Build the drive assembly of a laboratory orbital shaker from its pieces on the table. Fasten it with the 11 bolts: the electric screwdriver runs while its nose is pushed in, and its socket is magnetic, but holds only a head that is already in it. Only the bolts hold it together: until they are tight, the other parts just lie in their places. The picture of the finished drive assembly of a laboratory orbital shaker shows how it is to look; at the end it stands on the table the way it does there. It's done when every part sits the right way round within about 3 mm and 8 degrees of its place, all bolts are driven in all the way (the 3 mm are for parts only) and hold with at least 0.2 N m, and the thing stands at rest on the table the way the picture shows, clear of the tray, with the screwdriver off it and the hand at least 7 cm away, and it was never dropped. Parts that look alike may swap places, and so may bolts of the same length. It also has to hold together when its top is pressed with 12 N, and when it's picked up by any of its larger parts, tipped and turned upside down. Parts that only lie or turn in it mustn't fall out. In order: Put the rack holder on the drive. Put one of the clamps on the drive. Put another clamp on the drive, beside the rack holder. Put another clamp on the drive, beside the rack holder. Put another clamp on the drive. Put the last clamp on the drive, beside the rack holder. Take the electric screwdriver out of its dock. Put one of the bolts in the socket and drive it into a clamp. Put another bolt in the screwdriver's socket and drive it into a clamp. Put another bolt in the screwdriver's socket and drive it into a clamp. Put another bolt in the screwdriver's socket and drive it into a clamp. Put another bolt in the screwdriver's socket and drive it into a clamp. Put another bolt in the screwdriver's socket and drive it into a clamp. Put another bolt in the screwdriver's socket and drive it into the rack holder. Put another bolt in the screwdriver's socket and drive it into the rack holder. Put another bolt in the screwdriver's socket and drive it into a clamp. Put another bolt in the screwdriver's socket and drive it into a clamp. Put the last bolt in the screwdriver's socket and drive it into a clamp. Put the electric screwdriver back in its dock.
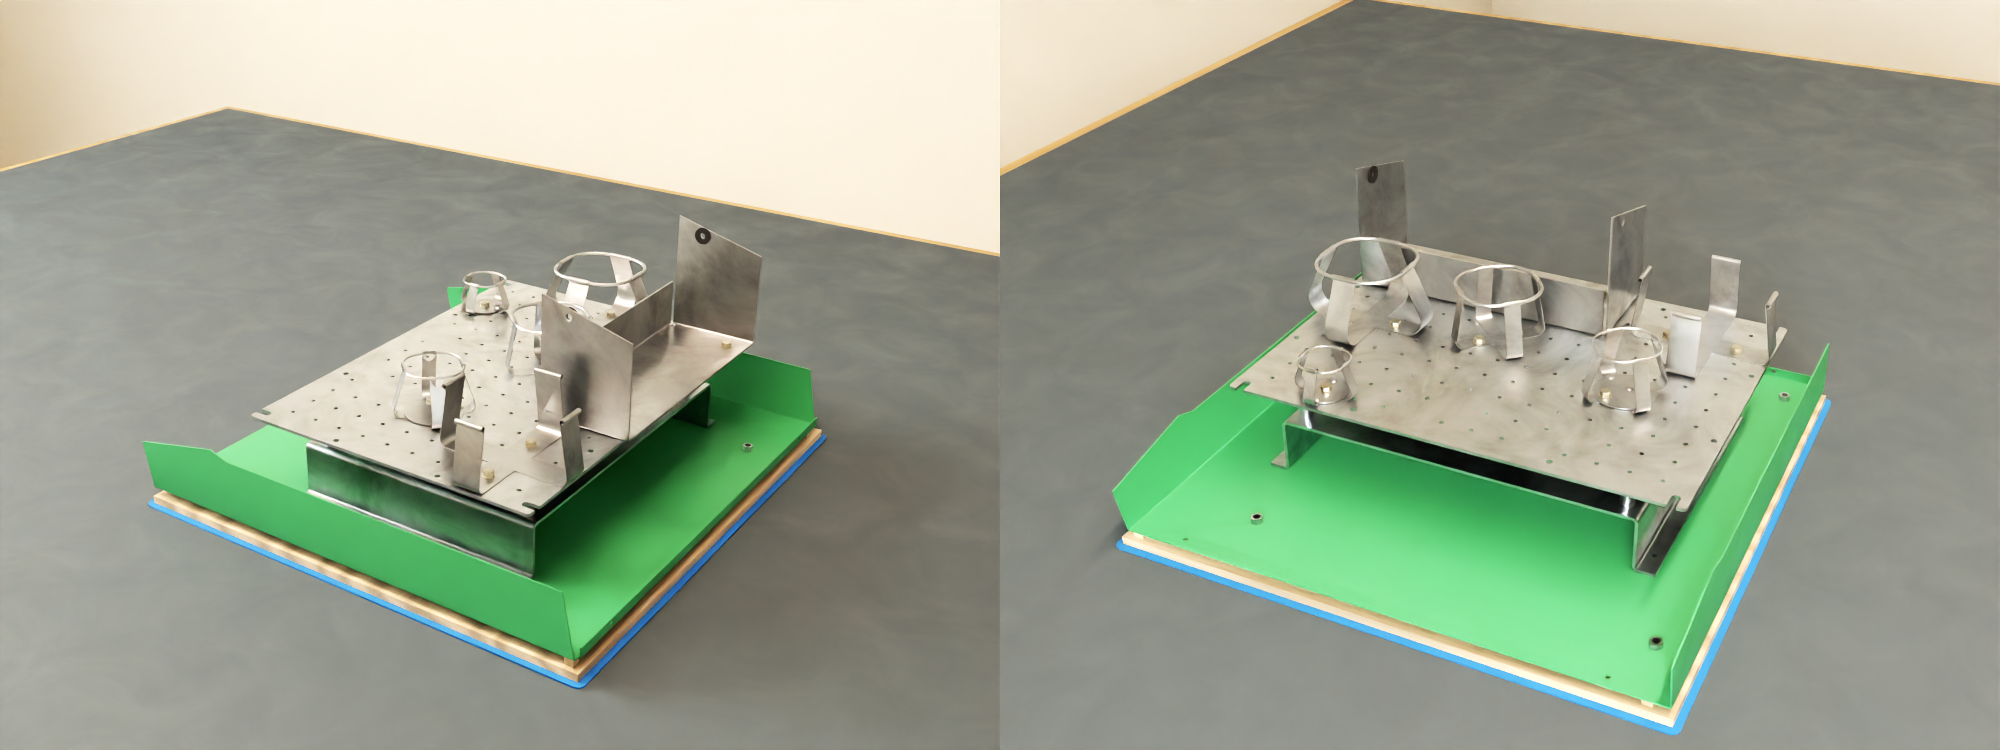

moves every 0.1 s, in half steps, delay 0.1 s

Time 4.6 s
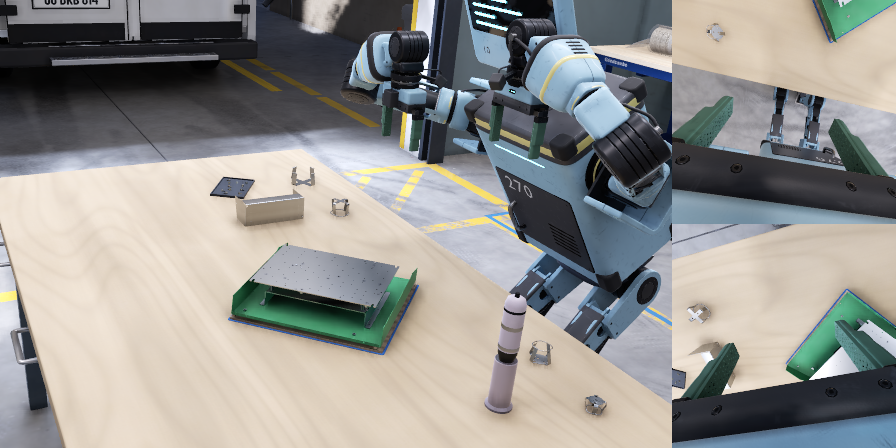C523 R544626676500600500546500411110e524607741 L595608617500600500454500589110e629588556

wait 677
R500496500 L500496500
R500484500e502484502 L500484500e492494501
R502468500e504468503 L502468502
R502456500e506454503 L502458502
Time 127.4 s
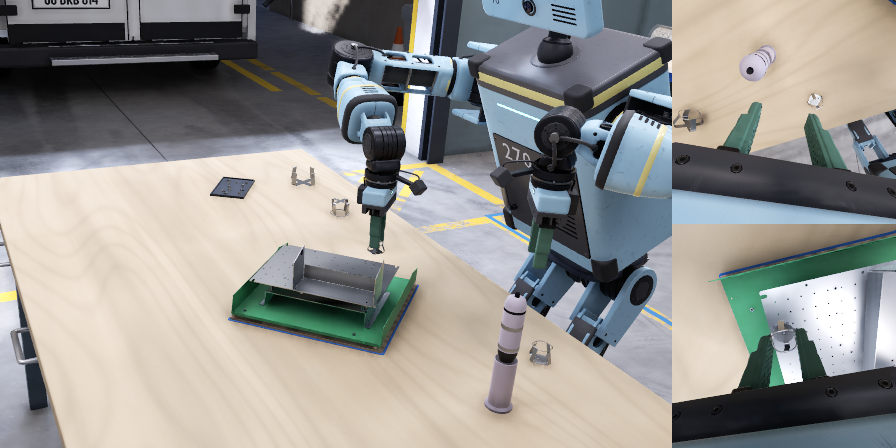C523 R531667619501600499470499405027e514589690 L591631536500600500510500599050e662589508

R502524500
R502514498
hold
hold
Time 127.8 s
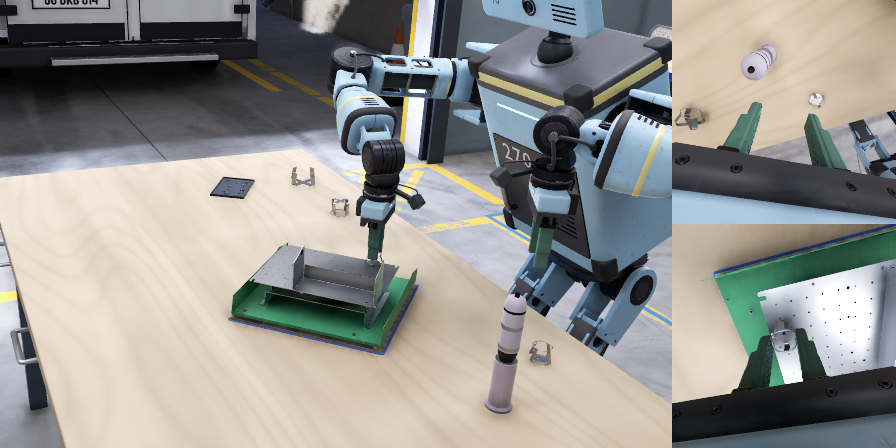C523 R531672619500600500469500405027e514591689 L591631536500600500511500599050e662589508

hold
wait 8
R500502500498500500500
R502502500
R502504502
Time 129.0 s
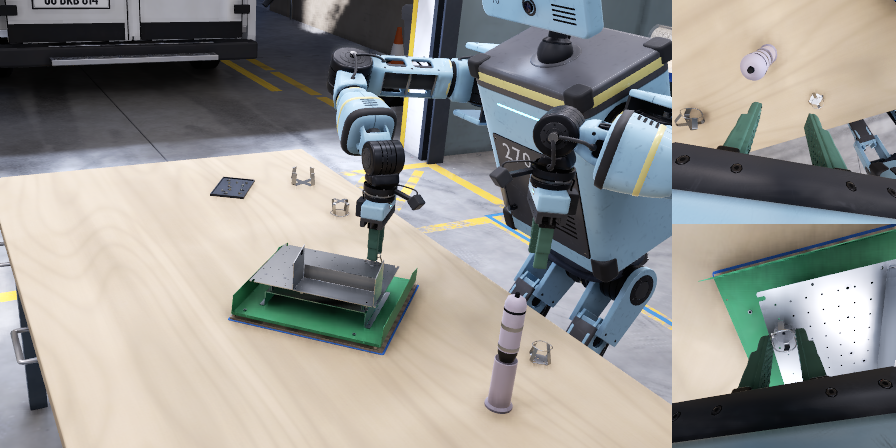C523 R531672619500600499469499405027e514592690 L591631536500600500511500599050e662589508

hold
R502504500
R502504500
hold
R502506500
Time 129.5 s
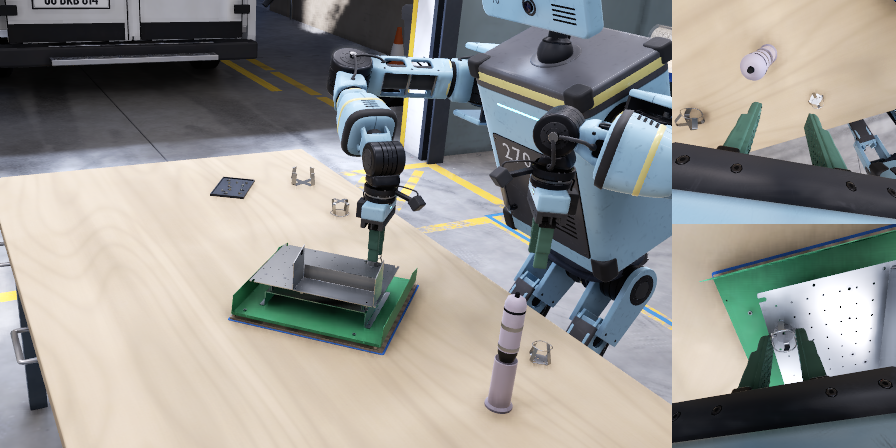C523 R531673619500600499469499405027e514592690 L591631536500600500511500599050e662589508

hold
R502506500500500498500
hold
L500500500
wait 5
R502506502
R500506502
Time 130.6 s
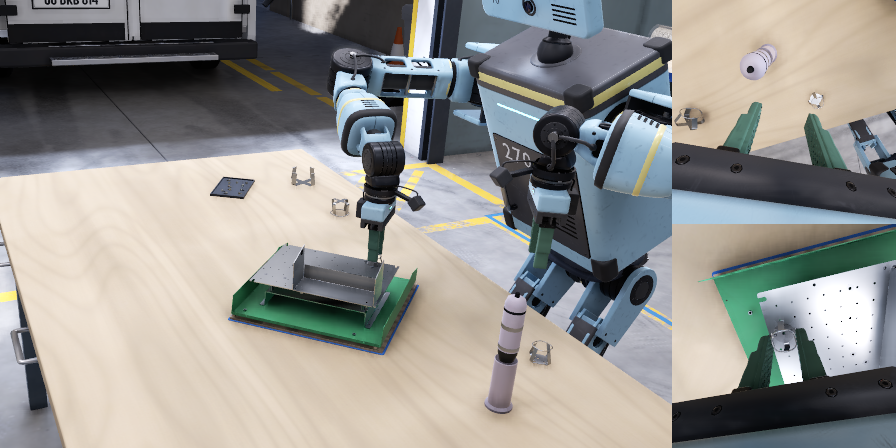C523 R531673619500600499469499405027e514592690 L591631537500600500511500599050e662589508

R500508502
R500506502
hold
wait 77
R500506502500500500515 L500500500500500500525
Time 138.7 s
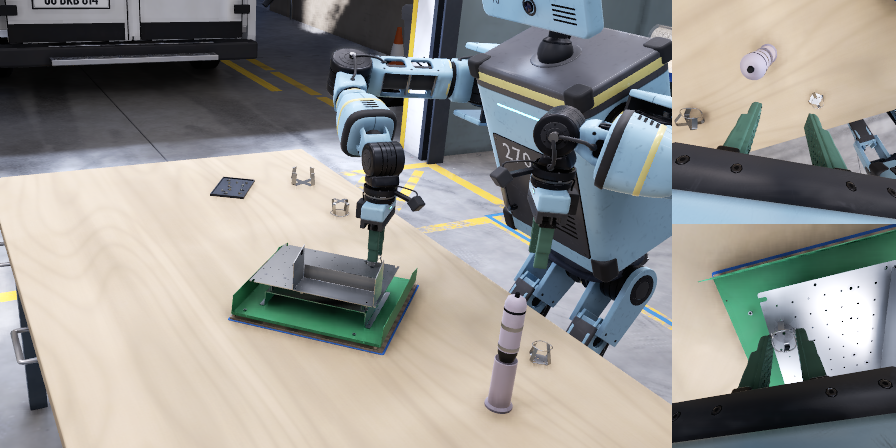C523 R531673619501600499469499405027e513592690 L591631537500600500511500599050e662589508

R500506502500500500507 L501504496
L507506491
L515516480500502500500
L524526467
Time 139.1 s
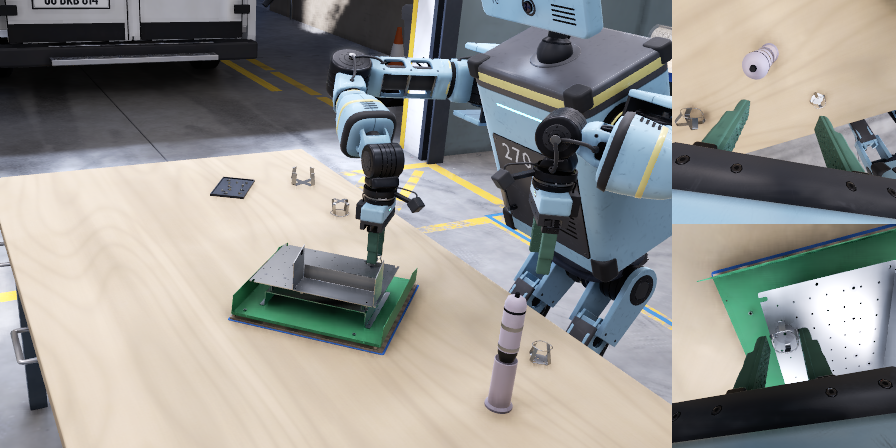C523 R531674620501600499469499405034e513593690 L593633534500600500511500599075e665590509

R500494498 L534536453500504498500
R500488498 L543544442500504498500
R502478498 L548546435500504498500
R504468497 L549544429500506498500
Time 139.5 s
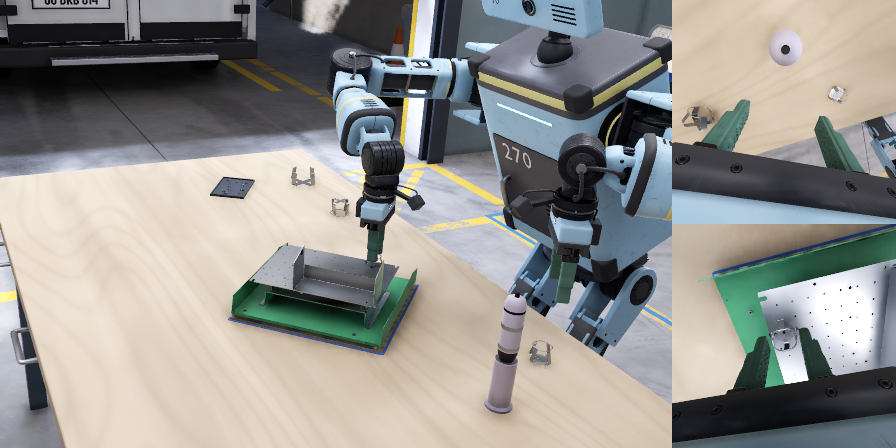C523 R532671619501600499469499405034e513591690 L602642522502600500514500599075e677593511

R500460502502504500500 L547542429500506498500
R495456511502508500500 L547544429498504498500
R491458523500518500500 L547548425498504498500
R489464538500530500500e498472545 L548552421500506498500
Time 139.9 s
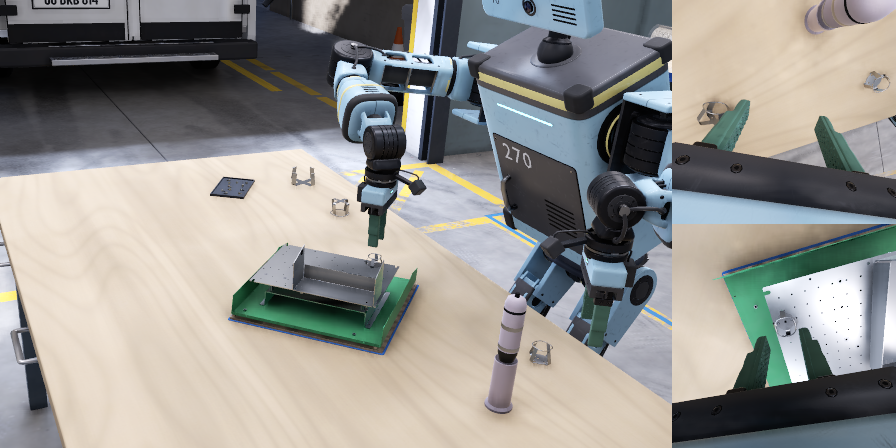C523 R531662621500600499463499407034e513586694 L612651506503600499518500598075e687595514

R486464558500546498500 L550550423500506498500
R484460577500560498500 L552548422498506498500
R481458585502568498500 L555548424
R479458587502570500500e514474593 L553548426498504500500e513508506
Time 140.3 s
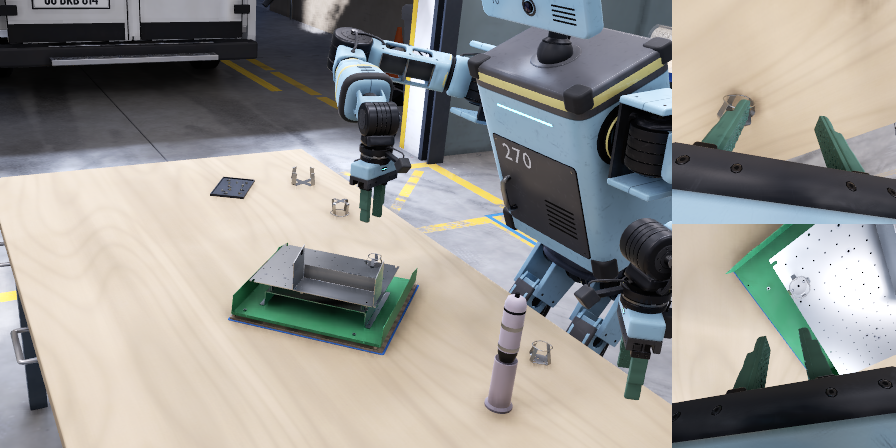C523 R527654637501600499428500430034e514581711 L623662489504600499522500597075e692596517

R477456588502570500500 L551546427500506498500
R478454590502570500500 L549544427500506498500
R476452592502570498500 L538538436
R476454596502570498500e542492601 L530532452498502498500
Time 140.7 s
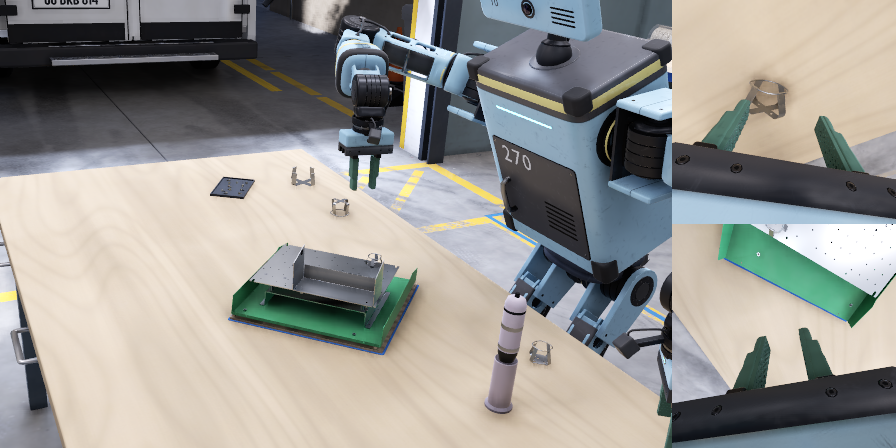C523 R523644656500600499403500476034e520578733 L633672474505600499526499597075e692597517

R478454596502570500500 L522524467e494502497
R478458592502570500500 L513516478498502500500
R483466583502564498500e546514575 L509512489
R485466571500554500500
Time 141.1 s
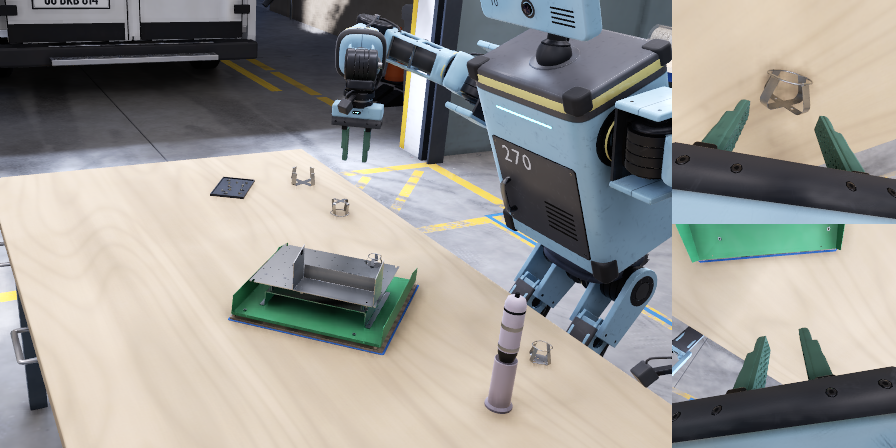C523 R518635676500600499404501527034e531579753 L637675469505600498527500596075e690597516

R491478552502540500500
R492486529502524500500
R494490513502512500500
hold
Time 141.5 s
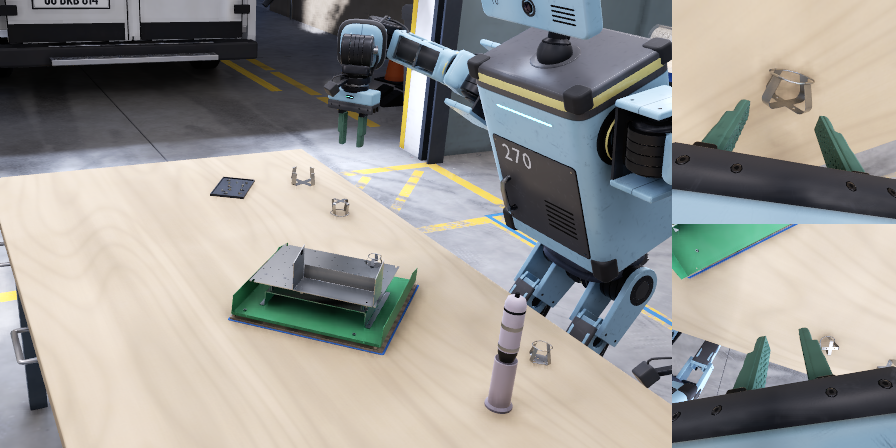C523 R517631683500600499412501547034e535581759 L637676469505600498527500596075e690597516

hold
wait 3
L500502500
L500510502
L502524502
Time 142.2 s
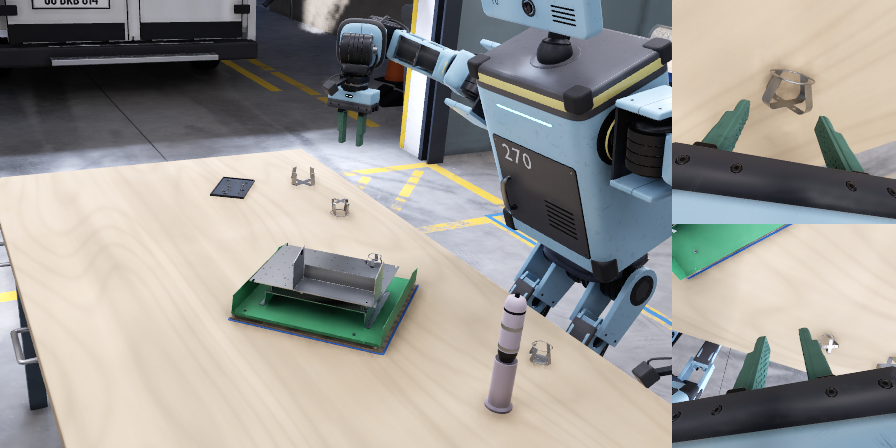C523 R517631683500600499412501547034e535581759 L637676469505600498527500596075e690597516

L504536499
L504544497500500502500
L502548502
L501550504
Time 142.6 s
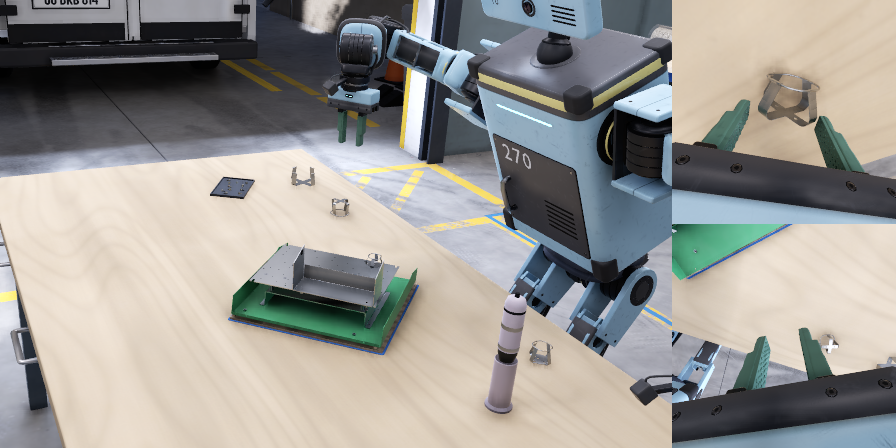C523 R517631683500600499412501547034e535581759 L638685469505600498527500596075e688598515

L500548502
L500542500
L500530502
L500516502
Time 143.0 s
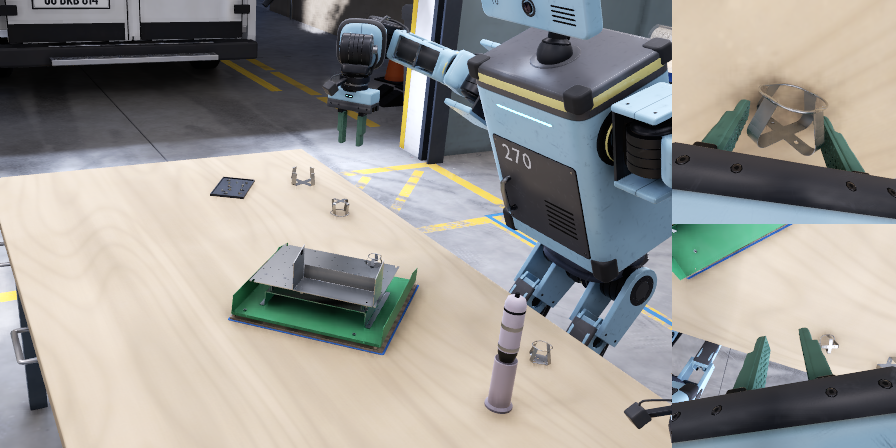C523 R517631683500600499412501547034e535581759 L637694469505600498527500596075e685600514

hold
hold
L500500500500500500484
hold
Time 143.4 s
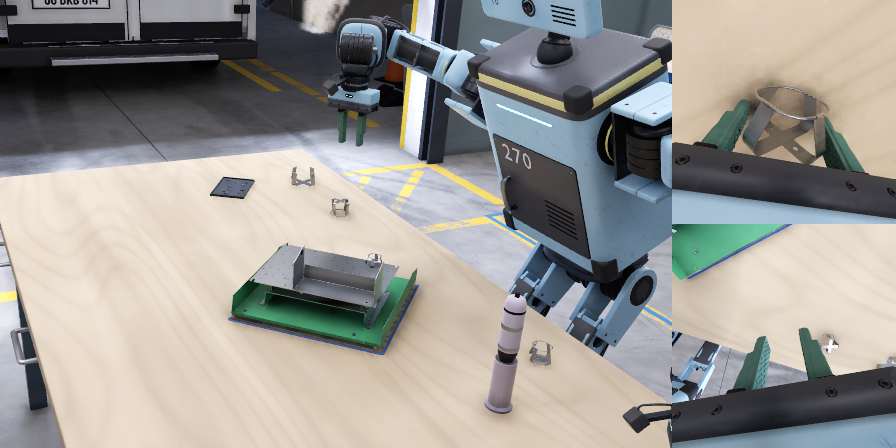C523 R517631683500600499412501547034e535581759 L638695469505600498527500596070e684600514

hold
hold
hold
L500500500500500500493
L500500500500500500504
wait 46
L500494500
L500486500
L501472504
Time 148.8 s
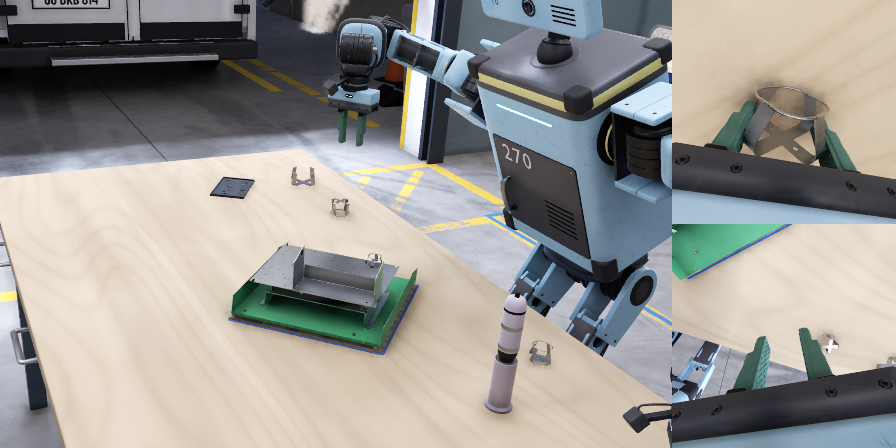C523 R517631683500600499412501547034e535581759 L637694469505600498527500596064e685600514

L499464508502502500500
L493462521502504502500
L487464536504504503500
L483460553507506505500
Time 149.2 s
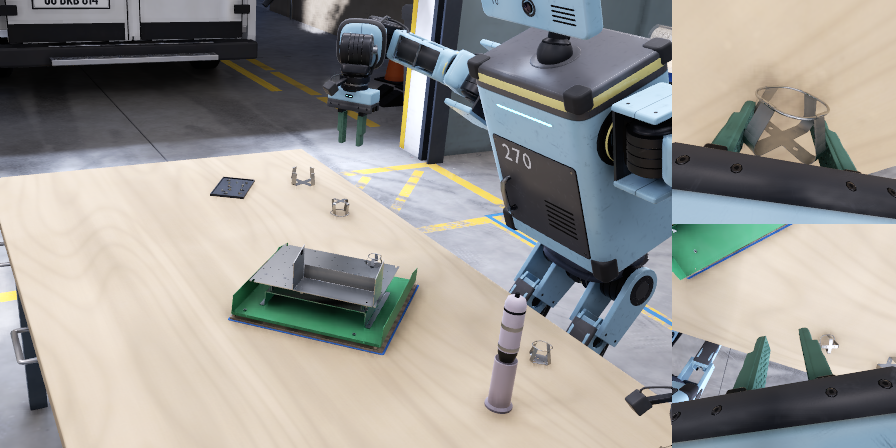C523 R517631683500600499412501547034e535581759 L637687473504600499529500596064e690598516

L479456567509508507500
L478452576509508509500
L477448582511508509500
L477446584511510509500e533496520
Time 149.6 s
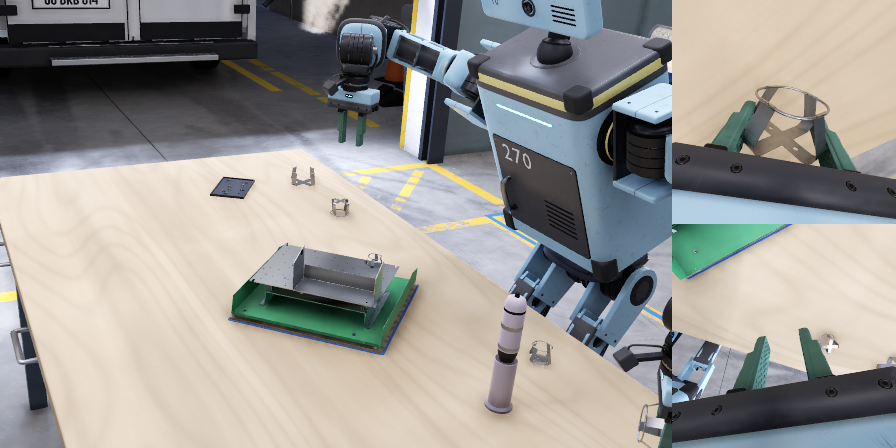C523 R517631683500600499412501547034e535581759 L632677487498600505534496594064e697594520

L475446584511510509500
L471448585511510509500
L467450585511510509500
L461454588511510511500
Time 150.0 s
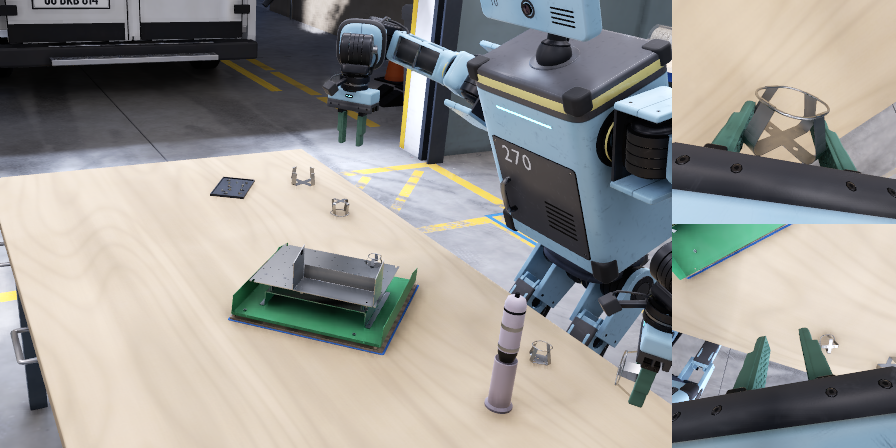C523 R517631683500600499412500547034e535581758 L626665506493599512541492591064e702594523

R500502498500502500532 L453456587512512513500
R503500490498504498500 L449460585511512511500
R505496479496508497500 L445462584511510511500
R511492460493518493500 L443462584512510513500
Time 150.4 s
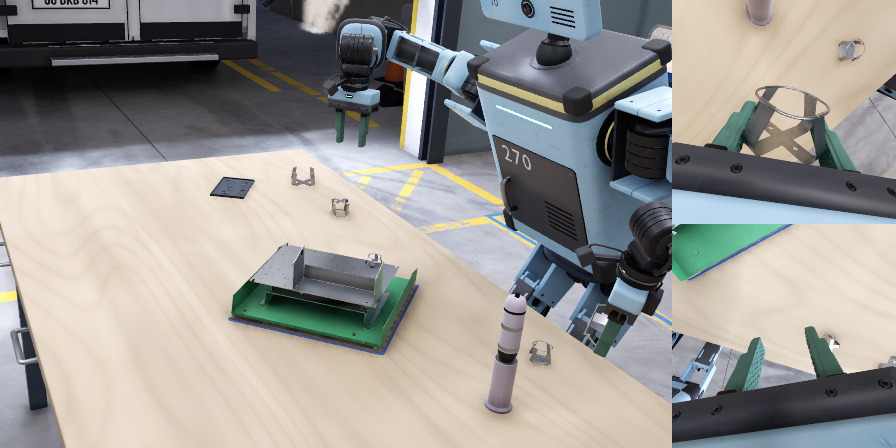C523 R517631682501600498413502549062e534581757 L616656525487597521550488586064e699594521

R518488439488526487500e480476468 L440462583512512513500
R525484418485534482500 L442462578512512513500
R528482406483540480500 L443464574510510513500
R529482397483542476500 L439466575510510515500
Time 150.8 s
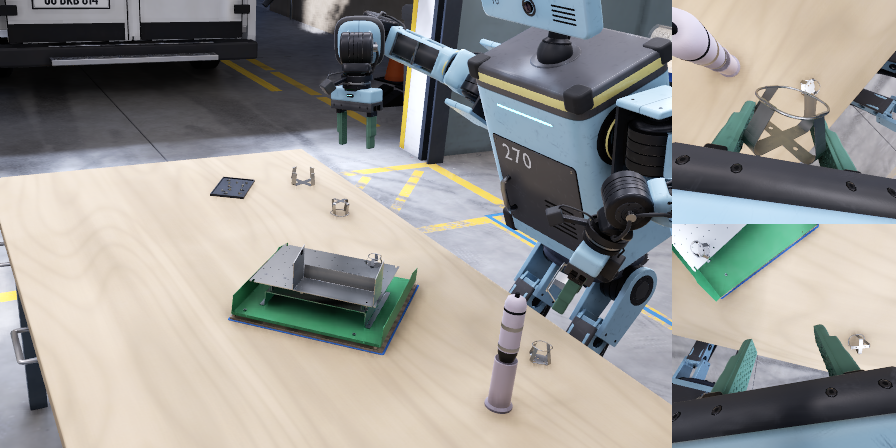C523 R521628668510599489426515565066e528576748 L604648542480593530557486581064e690594516

R530478391482542474500e472478439 L434464577510510515500
R530478391486544472500 L429466576510510515500e426502473
R532478393488542471500e475482437 L431468572510510515500
R530474393486540470500 L430470568510510515500e421492480
